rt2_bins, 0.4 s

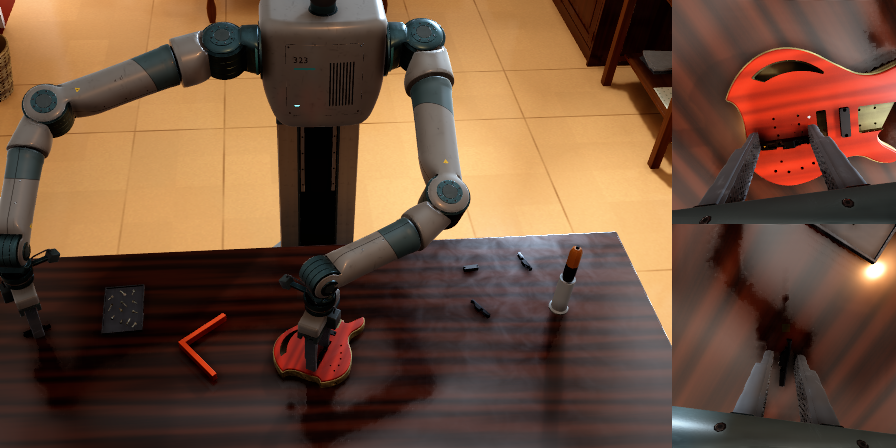R 519 -707 14, 0 0 -100, 91 41 0, 28. L 656 -48 40, 0 -1 -100, -89 45 0, 63. Base. Camera 1805 -134 1547, -72 7 -69, 8 100 3

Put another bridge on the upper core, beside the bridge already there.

0 128 128 128 128 128 128 255 128 128 128 128 128 128 150 128 128 128
